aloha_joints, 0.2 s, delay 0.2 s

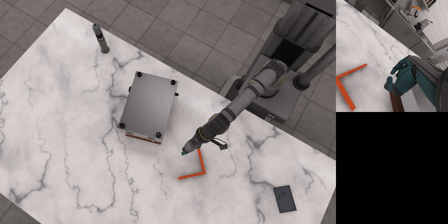R joints 11 30 -4 61 -10 54 20, 616 -149 951, 0 0 -100, 87 -50 0, 3, tips 15 29 90, 15 51 91, 6 37 62. Torso joints 379. Base. Camera 842 -117 2072, -27 -17 -95, -54 84 0
[0.191, 0.520, -0.063, 1.069, -0.176, 0.935, 0.348, 0.03, 0.015, 0.029, 0.090, 0.015, 0.051, 0.091, 0.006, 0.037, 0.062, 0.379, 0.000, 0.000, 0.000]

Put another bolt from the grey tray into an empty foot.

[0.009, 0.370, -0.086, 1.374, -0.299, 0.818, 0.555, 0.04, 0.015, 0.028, 0.090, 0.015, 0.051, 0.091, 0.006, 0.037, 0.062, 0.379, 0.000, 0.000, 0.000]
